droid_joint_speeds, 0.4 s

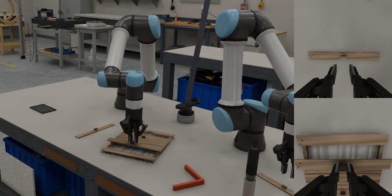R joints 35 30 94 124 90 16, 502 60 68, 0 0 -100, 33 -94 1, 17. L joints -66 -5 137 132 90 -84, 323 694 81, 1 1 -100, -31 -95 -1, 32. Camera 1555 1042 698, -72 -62 -29, -66 75 3

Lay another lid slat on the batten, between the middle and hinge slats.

[0.00, 0.05, 0.03, 0.07, 0.00, 0.00, 1.00, 0.00, 0.00, 0.00, 0.00, 0.00, 0.00, 0.62]
